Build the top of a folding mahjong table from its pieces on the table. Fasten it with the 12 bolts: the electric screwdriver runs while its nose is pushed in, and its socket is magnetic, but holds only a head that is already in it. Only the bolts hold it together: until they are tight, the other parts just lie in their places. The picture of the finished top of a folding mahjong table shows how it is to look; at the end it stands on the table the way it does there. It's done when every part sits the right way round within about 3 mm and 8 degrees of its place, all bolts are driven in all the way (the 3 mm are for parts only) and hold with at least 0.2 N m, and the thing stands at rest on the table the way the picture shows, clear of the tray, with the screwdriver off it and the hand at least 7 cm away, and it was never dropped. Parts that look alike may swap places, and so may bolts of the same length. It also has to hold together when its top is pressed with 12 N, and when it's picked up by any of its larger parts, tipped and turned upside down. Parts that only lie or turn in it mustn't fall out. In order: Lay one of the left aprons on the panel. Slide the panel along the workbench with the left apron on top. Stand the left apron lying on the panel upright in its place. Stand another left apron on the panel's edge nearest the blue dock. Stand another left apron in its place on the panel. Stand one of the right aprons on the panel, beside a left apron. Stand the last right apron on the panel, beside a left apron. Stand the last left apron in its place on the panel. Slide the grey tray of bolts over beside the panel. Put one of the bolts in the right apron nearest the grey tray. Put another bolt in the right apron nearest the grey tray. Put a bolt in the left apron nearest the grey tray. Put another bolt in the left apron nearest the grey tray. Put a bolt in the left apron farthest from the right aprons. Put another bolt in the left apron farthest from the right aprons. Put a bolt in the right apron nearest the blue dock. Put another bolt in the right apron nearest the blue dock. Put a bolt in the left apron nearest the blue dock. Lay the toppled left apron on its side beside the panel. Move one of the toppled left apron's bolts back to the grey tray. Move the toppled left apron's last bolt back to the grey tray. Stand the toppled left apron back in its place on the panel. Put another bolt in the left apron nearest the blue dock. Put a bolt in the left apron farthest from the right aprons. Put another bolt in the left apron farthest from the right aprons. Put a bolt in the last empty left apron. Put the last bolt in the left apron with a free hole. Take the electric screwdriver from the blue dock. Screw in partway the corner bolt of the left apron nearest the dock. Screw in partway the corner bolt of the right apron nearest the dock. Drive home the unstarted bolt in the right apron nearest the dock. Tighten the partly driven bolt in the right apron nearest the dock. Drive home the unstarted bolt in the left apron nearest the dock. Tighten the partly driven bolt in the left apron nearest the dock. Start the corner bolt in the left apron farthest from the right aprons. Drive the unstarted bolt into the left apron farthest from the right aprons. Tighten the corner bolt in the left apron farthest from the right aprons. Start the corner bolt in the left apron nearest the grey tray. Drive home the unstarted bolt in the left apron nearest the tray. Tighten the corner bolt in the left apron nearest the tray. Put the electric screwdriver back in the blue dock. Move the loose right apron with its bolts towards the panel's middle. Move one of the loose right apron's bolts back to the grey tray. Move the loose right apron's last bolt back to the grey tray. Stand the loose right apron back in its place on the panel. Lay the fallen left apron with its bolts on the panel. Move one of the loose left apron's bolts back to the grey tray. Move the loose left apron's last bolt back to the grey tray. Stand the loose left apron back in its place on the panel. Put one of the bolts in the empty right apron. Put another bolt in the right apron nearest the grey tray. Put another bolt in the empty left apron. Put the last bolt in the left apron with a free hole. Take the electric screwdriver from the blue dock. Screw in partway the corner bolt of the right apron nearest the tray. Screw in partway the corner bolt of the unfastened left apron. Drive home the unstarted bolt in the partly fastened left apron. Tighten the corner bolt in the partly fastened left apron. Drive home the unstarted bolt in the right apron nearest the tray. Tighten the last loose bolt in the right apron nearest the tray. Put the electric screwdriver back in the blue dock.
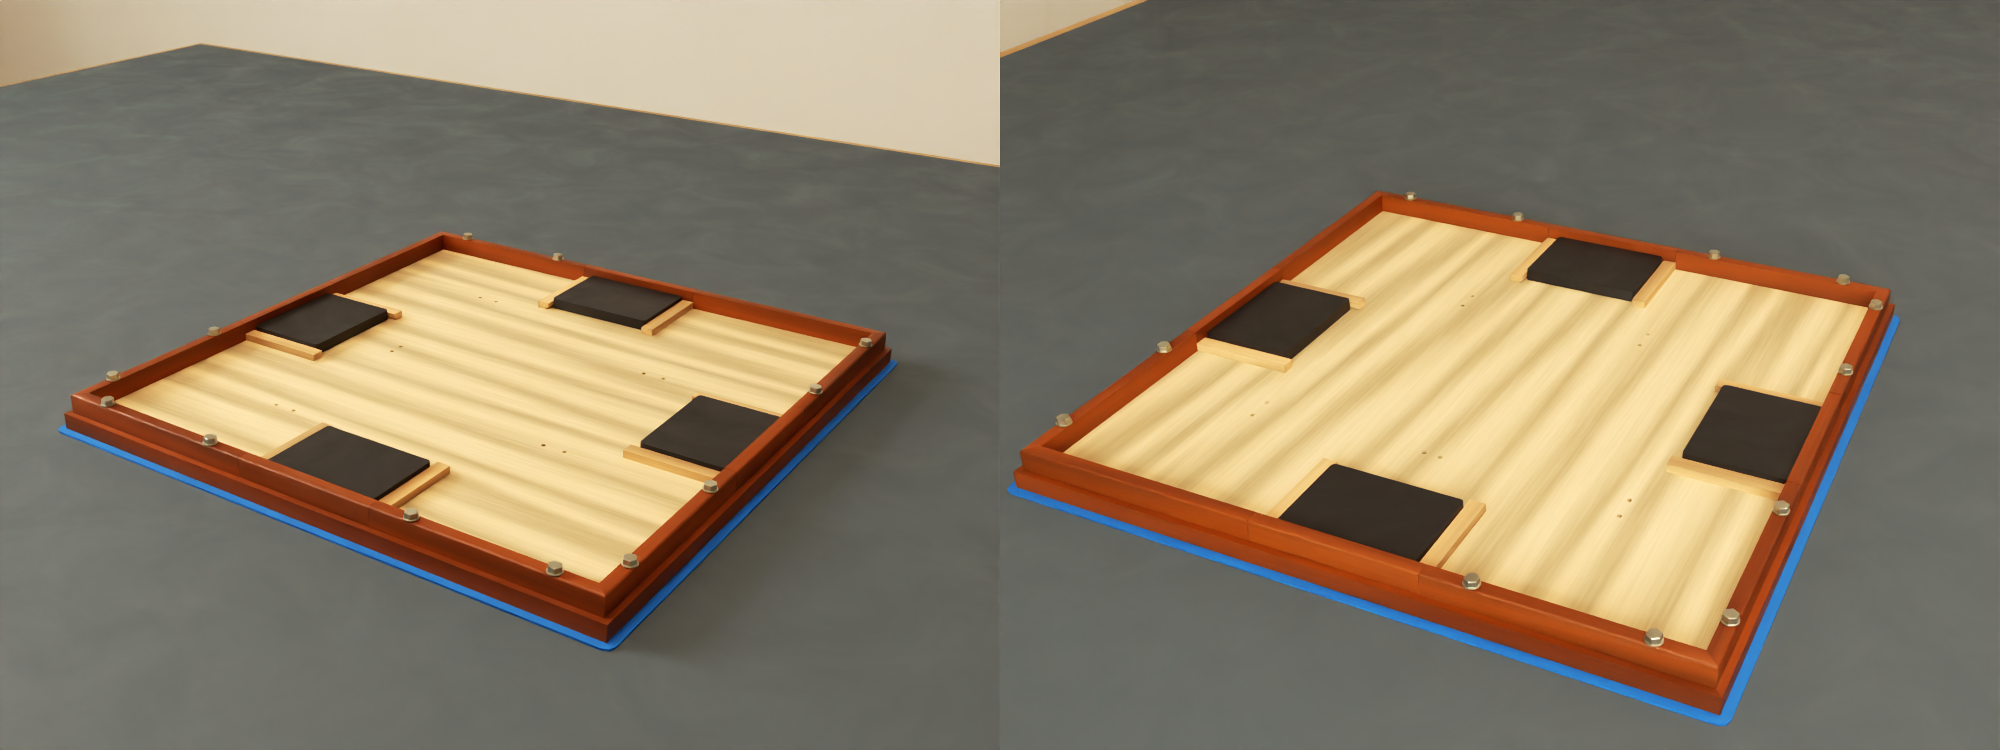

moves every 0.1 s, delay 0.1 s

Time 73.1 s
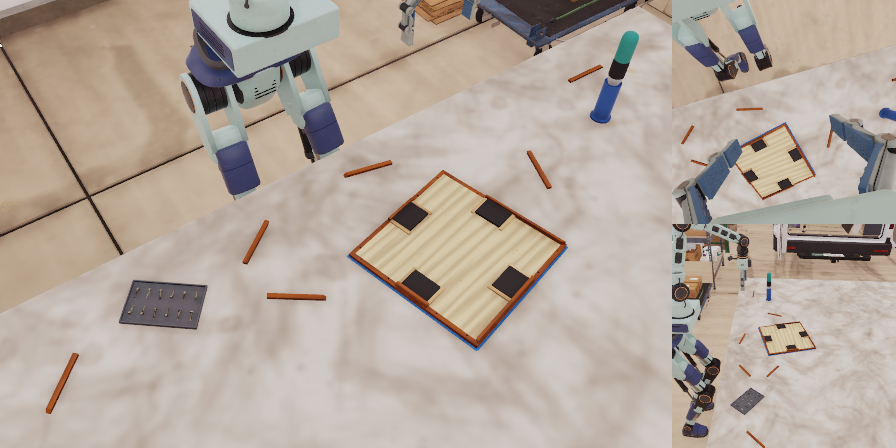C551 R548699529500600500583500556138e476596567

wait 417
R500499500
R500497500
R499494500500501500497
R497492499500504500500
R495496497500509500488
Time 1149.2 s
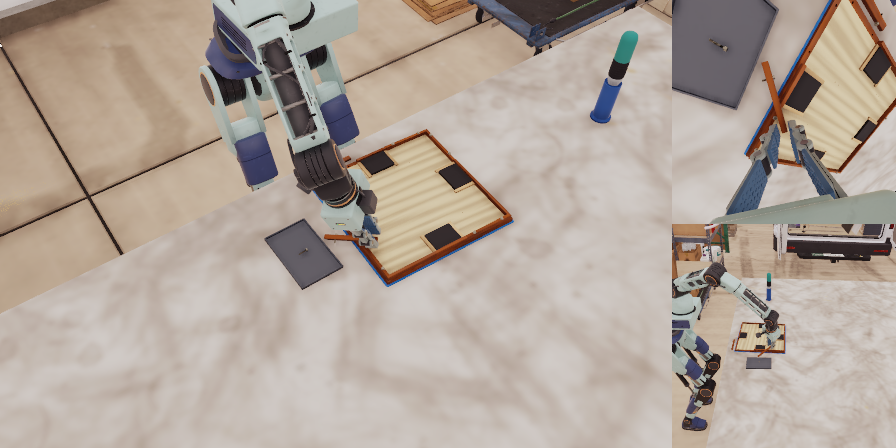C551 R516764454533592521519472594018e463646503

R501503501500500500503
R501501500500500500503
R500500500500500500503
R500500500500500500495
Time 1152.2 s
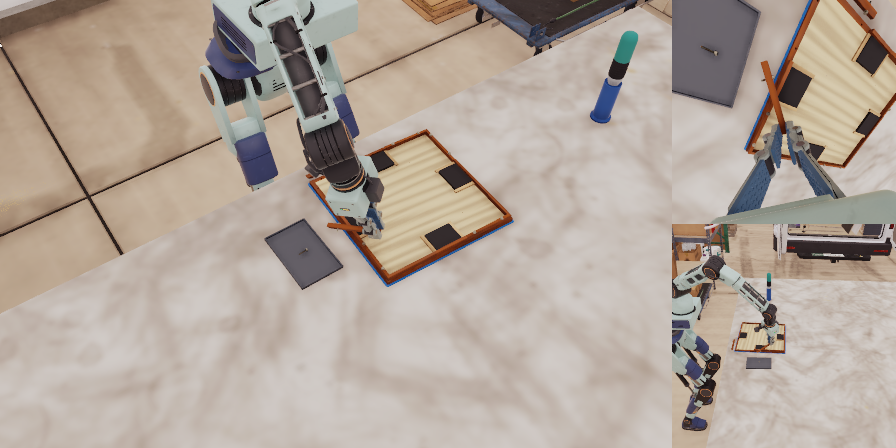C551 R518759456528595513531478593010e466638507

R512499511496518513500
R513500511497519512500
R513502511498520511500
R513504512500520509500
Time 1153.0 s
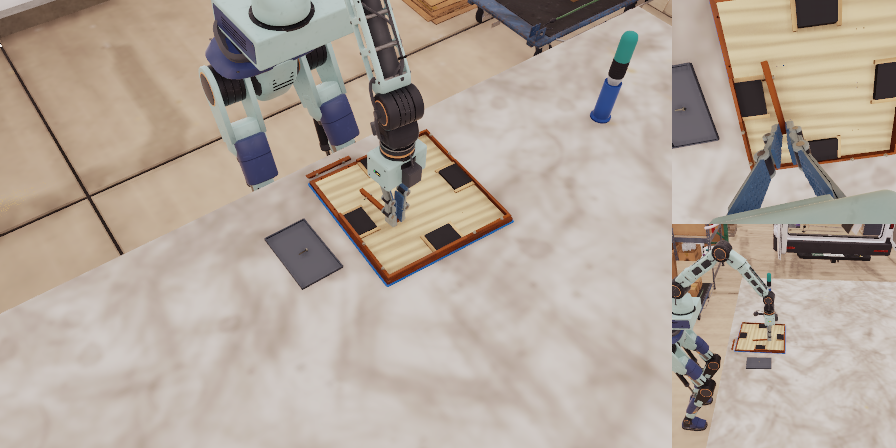C551 R529763467502600500581498558010e498629521

R505512504501508502500
R502512502
R500511501
R500508501
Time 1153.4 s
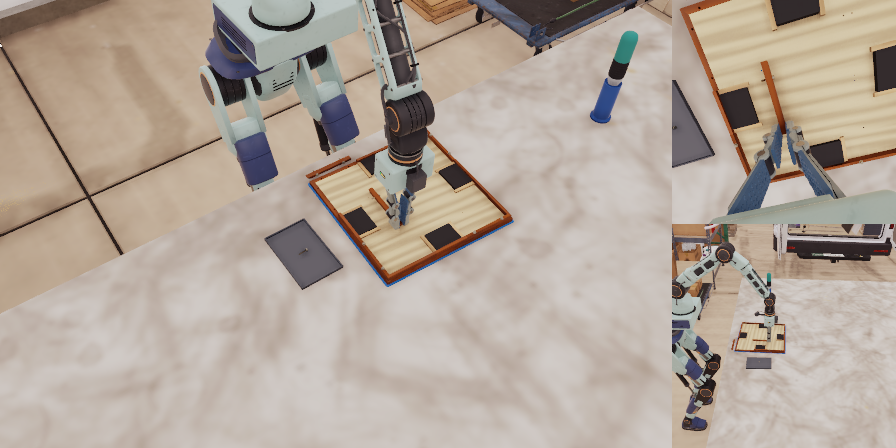C551 R531767468500600500585500552010e502632520

R500505500
R500503500
hold
hold
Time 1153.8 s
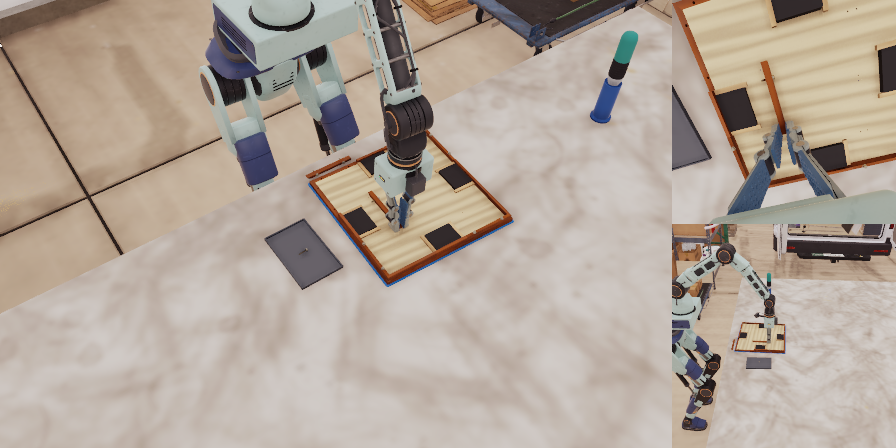C551 R531769468501600500585499552010e502633519

R500500500
hold
hold
R500500500500501500514
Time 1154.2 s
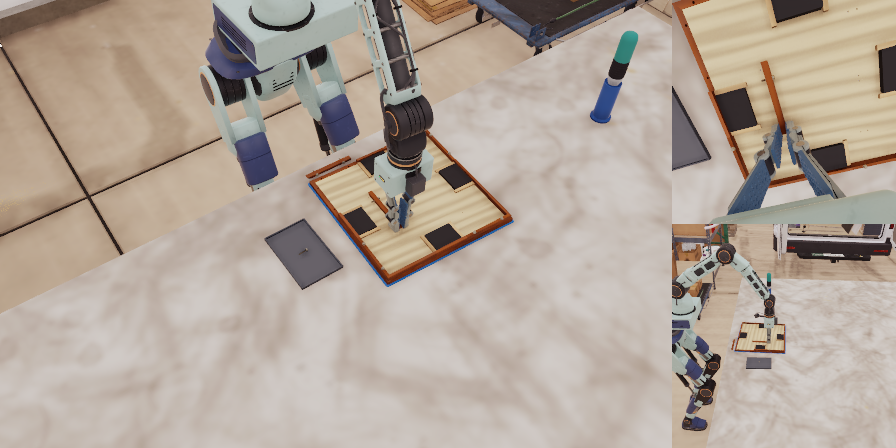C551 R531769468501600500585499552010e502633519

R500500500500501500508
R500500500500500500500
hold
hold
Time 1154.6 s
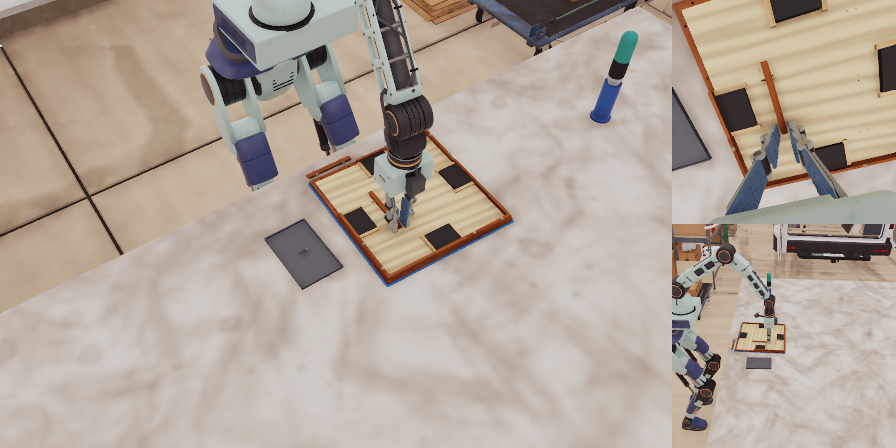C551 R531769468501600500586499552018e502633519

hold
hold
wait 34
R500498500
R500496500500500500504
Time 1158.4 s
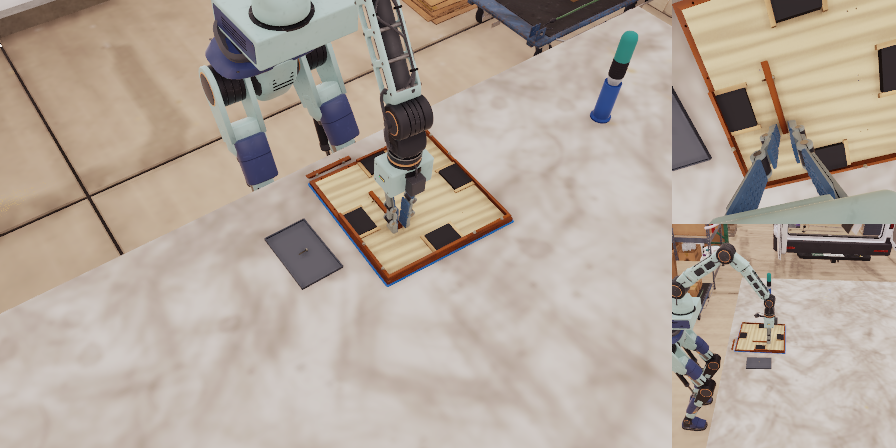C551 R531769468501600500586499552018e502633519

R500491501500498500500
R499487502500496500500
R498485504500490500500
R498486507500482500506
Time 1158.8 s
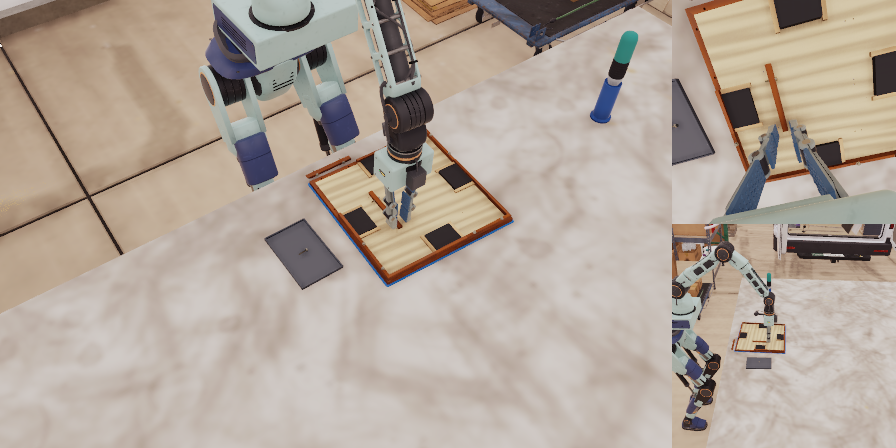C551 R530765468501600500583499556022e501631520

R496490511500474500500
R495493514500469500505
R495495516500465500500
R495497516500464500504
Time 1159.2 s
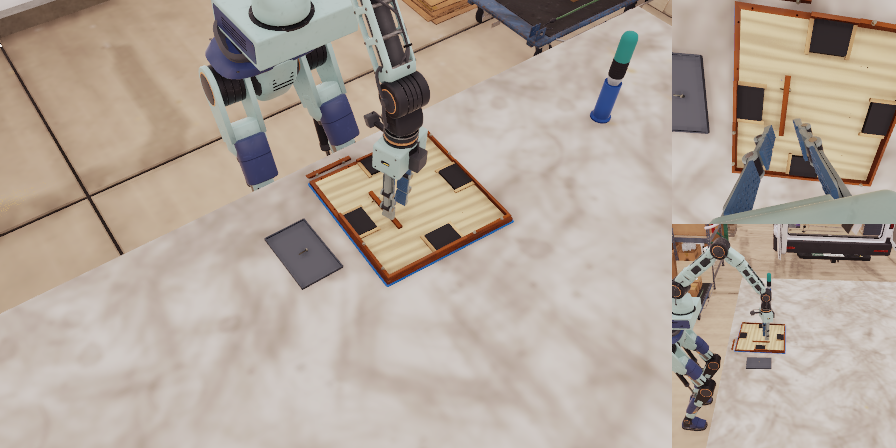C551 R528760475501600500548500588034e495625523

R495498516500464500500
R494498516501464500505
R494499516500464500500
R495500515500465500503
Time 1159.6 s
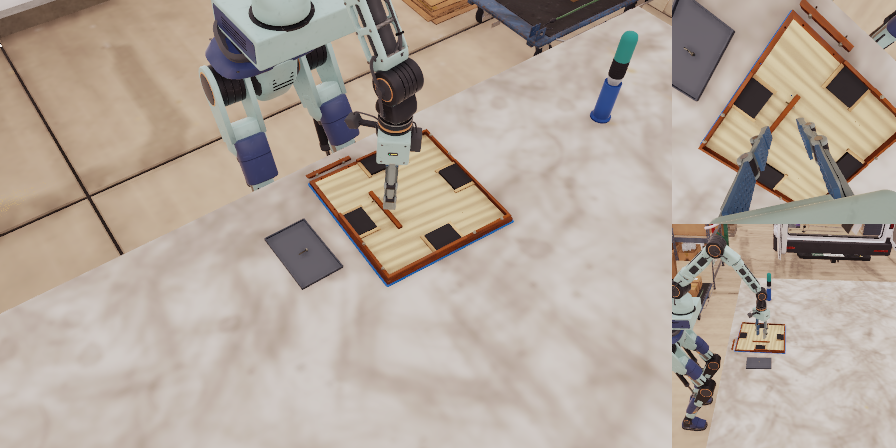C551 R526760481501600501502499600044e490622524

R495503515500467501500
R495505513501470501500
R497509510501478500500
R498512507500486500500
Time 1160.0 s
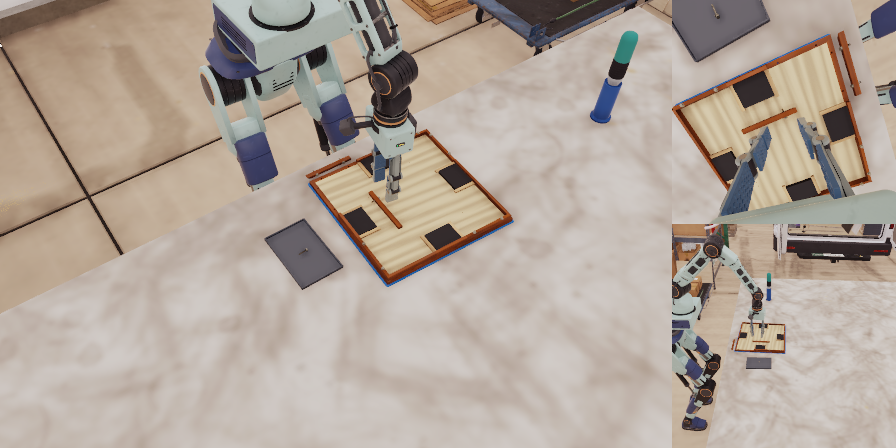C551 R524762487500600501454499589049e485622523

R499511504500493500500
R500508501500498500504
R500504499500500500500
R500502500
